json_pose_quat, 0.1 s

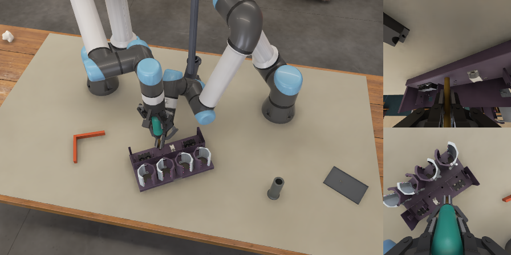R 377 -55 965, -3 0 -100, -9 -100 0, 36. L 373 -55 822, 73 -5 -68, 7 100 0, 9. Camera 1122 219 2011, -58 -11 -81, -19 98 0
{"right": {"position": [0.377, -0.055, 0.965], "rotation": [0.001, 0.999, -0.043, -0.013], "gripper": 0.036}, "left": {"position": [0.373, -0.055, 0.822], "rotation": [0.401, 0.034, 0.915, -0.015], "gripper": 0.009}}

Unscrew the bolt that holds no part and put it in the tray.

{"right": {"rotation": [0.000, 0.999, -0.043, -0.013], "gripper": 0.026}, "left": {"position": [0.372, -0.055, 0.822], "rotation": [0.401, 0.027, 0.916, -0.011], "gripper": 0.005}}
